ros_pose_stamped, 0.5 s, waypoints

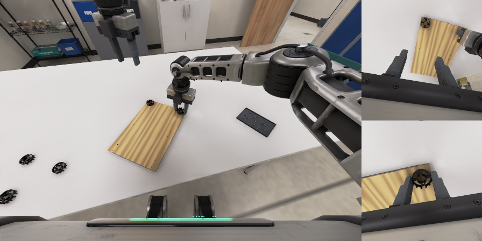R 508 -2 29, 0 1 -100, -37 -93 0, 38. L 538 180 252, 0 0 -100, -38 -93 0, 56. Base. Head 0 52. Camera 115 0 450, 62 0 -79, 0 -100 0
right_pose: {position: {x: 0.5080, y: -0.0017, z: 0.0286}, orientation: {x: -0.982, y: 0.191, z: 0.002, w: 0.003}}
right_gripper: {position: 0.0375}
left_pose: {position: {x: 0.5380, y: 0.1796, z: 0.2520}, orientation: {x: 0.982, y: -0.191, z: -0.002, w: 0.001}}
left_gripper: {position: 0.0564}
base: {forward: 0.0000, left: 0.0000, turn_left: 0.000}
head: {pan: -0.002, tilt: 0.908}

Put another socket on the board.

right_pose: {position: {x: 0.5081, y: -0.0018, z: 0.0193}, orientation: {x: -0.982, y: 0.191, z: -0.004, w: -0.001}}
right_gripper: {position: 0.0274}
left_pose: {position: {x: 0.5380, y: 0.1795, z: 0.2520}, orientation: {x: 0.982, y: -0.191, z: -0.006, w: -0.003}}
base: {forward: -0.0001, left: -0.0003, turn_left: -0.001}
head: {pan: 0.000, tilt: 0.906}
